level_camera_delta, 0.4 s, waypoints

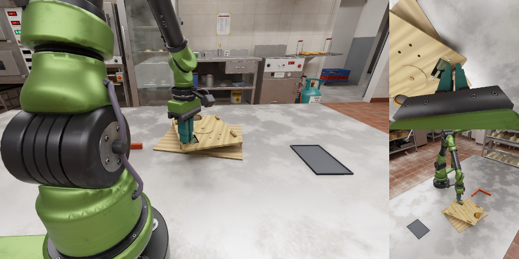R -29 256 488, 0 100 0, -56 0 -83, 11. Camera 314, -1 43 90, 100 1 0

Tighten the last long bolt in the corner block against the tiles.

R501500504500429500500
